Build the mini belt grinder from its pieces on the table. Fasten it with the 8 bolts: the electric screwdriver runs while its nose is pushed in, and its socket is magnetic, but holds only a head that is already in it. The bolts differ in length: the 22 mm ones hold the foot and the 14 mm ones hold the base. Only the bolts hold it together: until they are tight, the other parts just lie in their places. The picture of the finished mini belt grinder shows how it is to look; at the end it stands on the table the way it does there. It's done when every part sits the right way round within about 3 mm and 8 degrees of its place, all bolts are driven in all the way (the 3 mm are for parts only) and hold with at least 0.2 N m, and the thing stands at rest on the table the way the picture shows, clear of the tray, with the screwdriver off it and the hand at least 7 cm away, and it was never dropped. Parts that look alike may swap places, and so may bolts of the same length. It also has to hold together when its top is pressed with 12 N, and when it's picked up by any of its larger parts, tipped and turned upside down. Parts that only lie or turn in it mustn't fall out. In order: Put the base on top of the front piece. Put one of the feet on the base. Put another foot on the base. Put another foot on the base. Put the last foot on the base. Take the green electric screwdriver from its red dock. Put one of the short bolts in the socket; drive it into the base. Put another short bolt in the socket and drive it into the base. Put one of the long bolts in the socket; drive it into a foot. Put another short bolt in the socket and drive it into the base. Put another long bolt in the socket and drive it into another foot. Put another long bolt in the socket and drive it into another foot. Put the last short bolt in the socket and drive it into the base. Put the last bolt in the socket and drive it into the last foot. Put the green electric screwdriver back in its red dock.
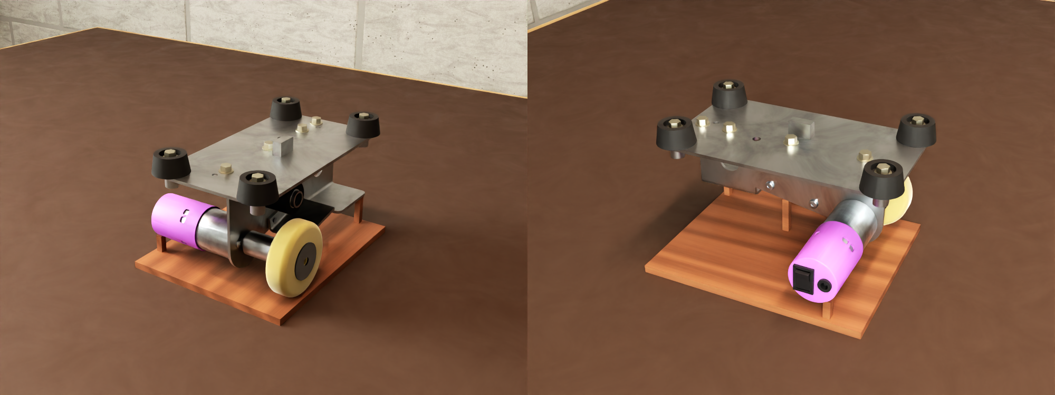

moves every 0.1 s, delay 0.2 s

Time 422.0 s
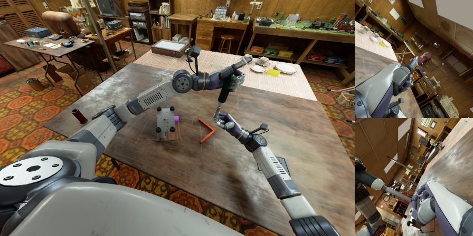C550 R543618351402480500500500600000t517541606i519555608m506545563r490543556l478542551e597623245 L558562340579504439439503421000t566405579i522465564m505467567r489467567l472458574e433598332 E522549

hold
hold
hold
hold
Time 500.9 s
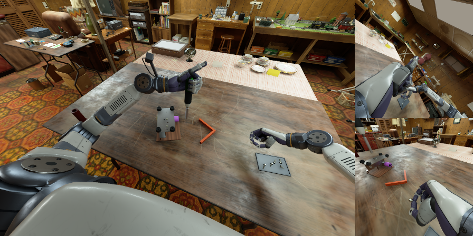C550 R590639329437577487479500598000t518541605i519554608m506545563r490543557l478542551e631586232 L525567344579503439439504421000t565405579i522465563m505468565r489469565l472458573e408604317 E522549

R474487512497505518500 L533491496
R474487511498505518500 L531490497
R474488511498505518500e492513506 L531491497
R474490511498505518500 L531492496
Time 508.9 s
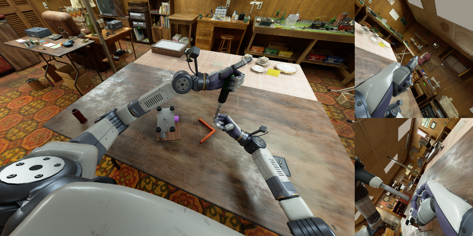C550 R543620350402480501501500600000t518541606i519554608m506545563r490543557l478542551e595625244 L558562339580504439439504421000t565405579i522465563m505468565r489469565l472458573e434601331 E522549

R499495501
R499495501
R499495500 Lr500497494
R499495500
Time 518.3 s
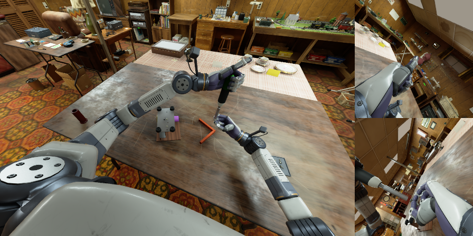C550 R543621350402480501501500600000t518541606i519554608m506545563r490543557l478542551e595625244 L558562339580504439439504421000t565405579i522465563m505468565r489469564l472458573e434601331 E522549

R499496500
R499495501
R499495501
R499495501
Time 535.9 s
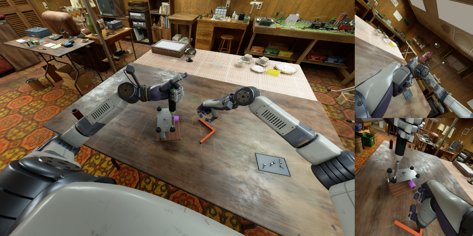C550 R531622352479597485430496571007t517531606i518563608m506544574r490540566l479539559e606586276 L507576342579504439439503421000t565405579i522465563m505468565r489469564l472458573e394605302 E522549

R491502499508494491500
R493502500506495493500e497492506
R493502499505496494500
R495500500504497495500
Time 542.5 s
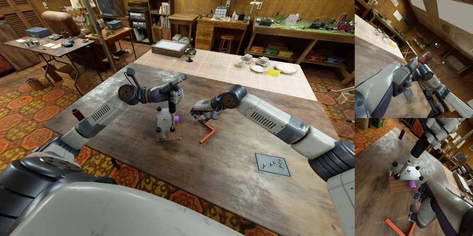C550 R526623353500600500420500561007t517531606i518563608m506544574r490540566l479539559e603581281 L507578341579504439439503421000t565405579i522465563m505468565r489469564l472458573e394606301 E522549

L499501499
L500502500
L500502500
L500503500
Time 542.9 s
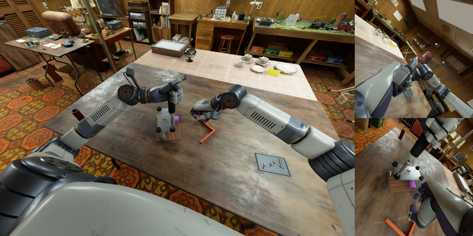C550 R526623353500600500420500561007t517531606i518563608m506544574r490540566l479539559e603581281 L506579341579504439439503421000t565405579i522465563m505468565r489469564l472458573e393606301 E522549

L500503499
L501503499
L502502499
L504501500
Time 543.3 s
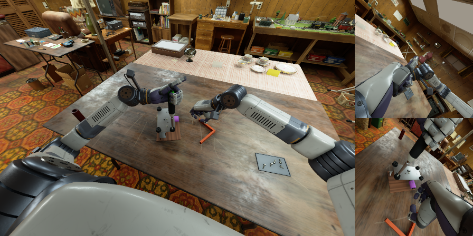C550 R526623353500600500420500561007t517531606i518563608m506544574r490540566l479539559e603581281 L506580341579504439439503421000t565405579i522465563m505468565r489469564l472458573e394607300 E522549

L504500501
L503501501
hold
L500501500
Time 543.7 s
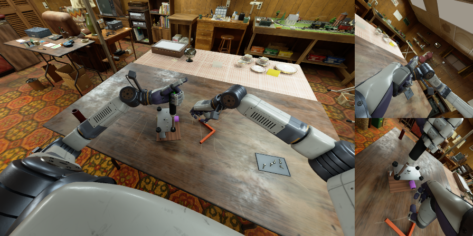C550 R526623353500600500420500561007t517531606i518563608m506544574r490540566l479539559e603581281 L508581341579504439439503421000t565405579i522465563m505468565r489469564l472458573e395608301 E522549

L500502500
L500502500
L500502500
L500502500
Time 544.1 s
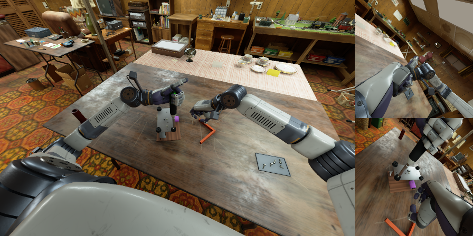C550 R526623353500600500420500561007t517531606i518563608m506544574r490540566l479539559e604581281 L508581341579504439439503421000t565405579i522465563m505468565r489469564l472458573e395608301 E522549

L500503499
L500503499
L500502500
L500502500
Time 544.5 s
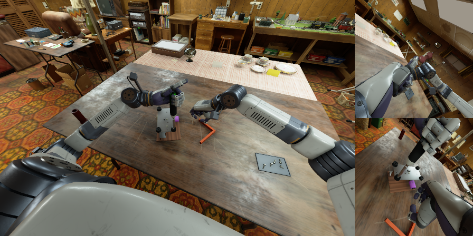C550 R526623353500600500420500561007t517531606i518563608m506544574r490540566l479539559e603581281 L508583341579504439439503421000t565405579i522465563m505468565r489469564l472458573e395609300 E522549

L500499500
Lm500496493
hold
hold
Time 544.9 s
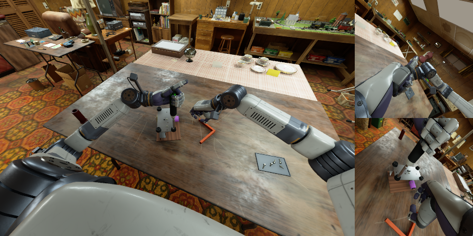C550 R526623353500600500420500561007t517531606i518563608m506544574r490540566l479539559e603581281 L508583341579504439439503421000t565405579i522465563m505468565r489469564l472458573e395609300 E522549

hold
hold
hold
L500500500
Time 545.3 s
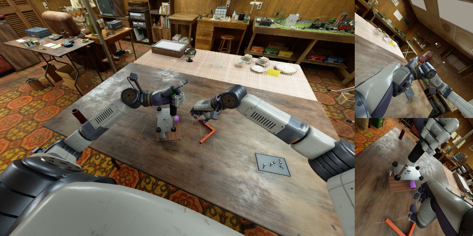C550 R526623353500600500420500561007t517531606i518563608m506544574r490540566l479539559e603581281 L508583341579504439439503421000t565405579i522465563m505468565r489469564l472458573e395609300 E522549

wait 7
L501500501
hold
L500500501
L498500500
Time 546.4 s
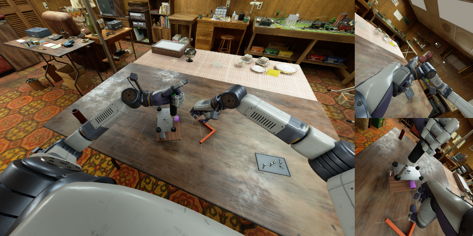C550 R526623353500600500420500561007t517531606i518563608m506544574r490540566l479539559e603581281 L508583341579504439439503421000t565405579i522465563m505468565r489469564l472458573e395609300 E522549

hold
L499500499
L500500498
hold
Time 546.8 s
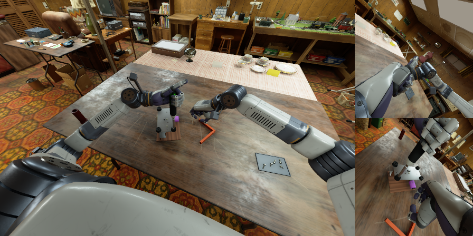C550 R526623353500600500420500561007t517531606i518563608m506544574r490540566l479539559e603581281 L508583342579504439439503421000t565405579i522465563m505468565r489469564l472458573e395609300 E522549

L501500498
L502499499
L503500500
L502500502
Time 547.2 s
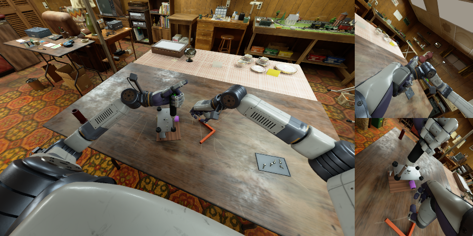C550 R526623353500600500420500561007t517531606i518563608m506544574r490540566l479539559e603581281 L508583341579504439439503421000t565405579i522465563m505468565r489469564l472458573e395609300 E522549

L500500503
hold
L498500502
L497500501
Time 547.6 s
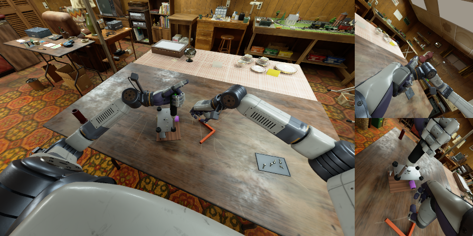C550 R526623353500600500420500561007t517531606i518563608m506544574r490540566l479539559e603581281 L508583342579504439439502421000t565405579i522465563m505468565r489469564l472458573e396609301 E522549

L497500499
hold
L501500498
L502500499
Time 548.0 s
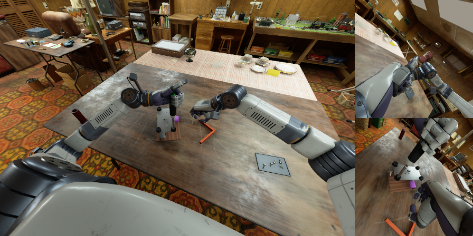C550 R526623353500600500420500561007t517531606i518563608m506544574r490540566l479539559e603581281 L507583342579504439439502421000t565405579i522465563m505468565r489469564l472458573e395609300 E522549

hold
hold
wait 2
Le520525490
hold
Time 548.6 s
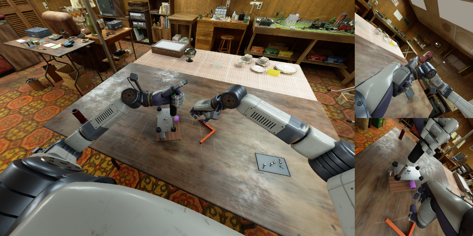C550 R526623353500600500420500561007t517531606i518563608m506544574r490540566l479539559e603581281 L508583341579504439439503421000t565405579i522465563m505468565r489469564l472458573e395609300 E522549

hold
hold
hold
hold
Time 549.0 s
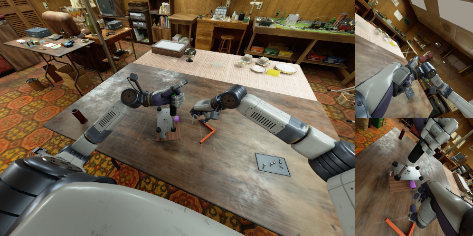C550 R526623353500600500420500561007t517531606i518563608m506544574r490540566l479539559e603581281 L508583341579504439439503421000t565405579i522465563m505468565r489469564l472458573e400615298 E522549

hold
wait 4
L500502500
L500503500
hold
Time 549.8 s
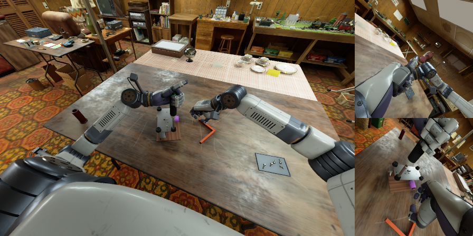C550 R526623353500600500420500561007t517531606i518563608m506544574r490540566l479539559e603581281 L508583341579504439439503421000t565405579i522465563m505468565r489469564l472458573e400615298 E522549

hold
L500503501
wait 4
L500503501
hold
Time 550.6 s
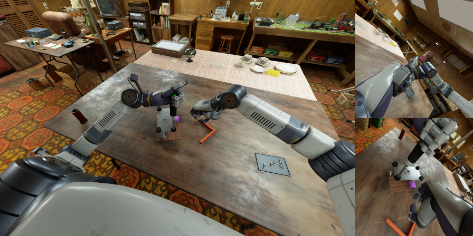C550 R526623353500600500420500561007t517531606i518563608m506544574r490540566l479539559e603582281 L508584341579505439439503421000t565405579i522465563m505468565r489469564l472458573e400615298 E522549

L500504501
hold
hold
hold
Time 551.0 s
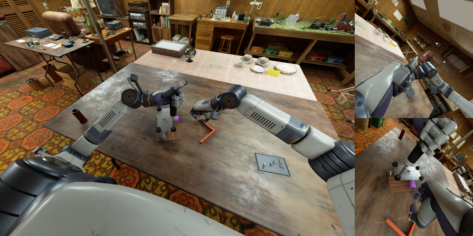C550 R526623353500600500420500561007t517531606i518563608m506544574r490540566l479539559e603581281 L508584341579505439439503421000t565405579i522465563m505468565r489469564l472458573e400615298 E522549

L500504501
hold
hold
hold
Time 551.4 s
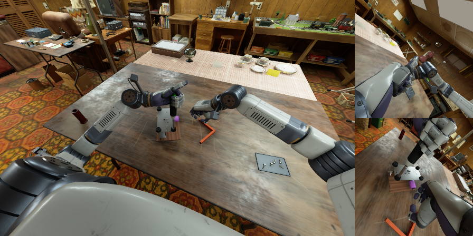C550 R526623353500600500420500561007t517531606i518563608m506544574r490540566l479539559e603581281 L508584341579505439439503421000t565405579i522465563m505468565r489469564l472458573e400615298 E522549

hold
hold
L500504501
hold
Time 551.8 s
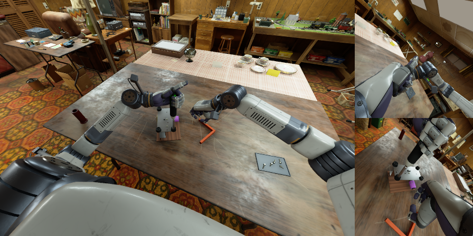C550 R526623353500600500420500561007t517531606i518563608m506544574r490540566l479539559e603581281 L508584341579505439439503421000t565405579i522465563m505468565r489469564l472458573e400615298 E522549

hold
hold
hold
L500504501
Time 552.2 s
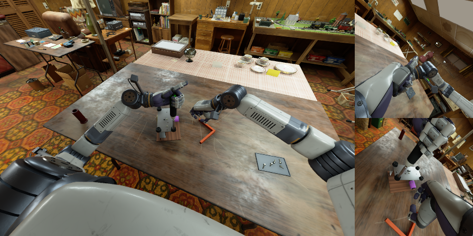C550 R526623353500600500420500561007t517531606i518563608m506544574r490540566l479539559e603581281 L508585341579505439439503421000t565405579i522465563m505468565r489469564l472458573e400615298 E522549

hold
hold
hold
hold
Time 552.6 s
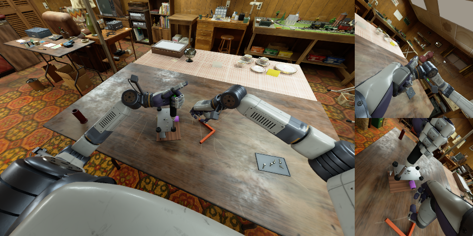C550 R526623353500600500420500561007t517531606i518563608m506544574r490540566l479539559e603581281 L508585341579505439439503421000t565405579i522465563m505468565r489469564l472458573e401616297 E522549

hold
L500504500
hold
hold
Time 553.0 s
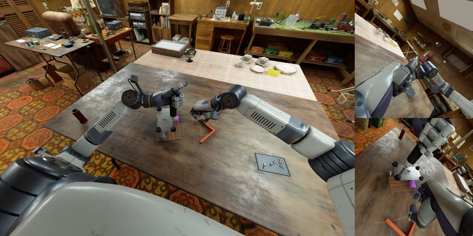C550 R526623353500600500420500561007t517531606i518563608m506544574r490540566l479539559e603581281 L508585341579505439439503421000t565405579i522465563m505468565r489469564l472458573e401616297 E522549

hold
hold
L500504501
hold
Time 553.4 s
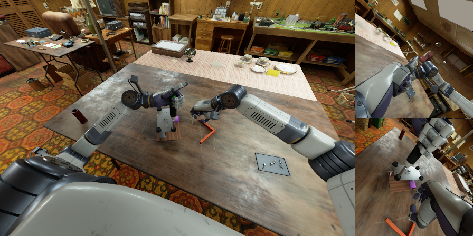C550 R526623353500600500420500561007t517531606i518563608m506544574r490540566l479539559e603581281 L508585341579505439439503421000t565405579i522465563m505468565r489469564l472458573e400616297 E522549

hold
hold
hold
L501504501
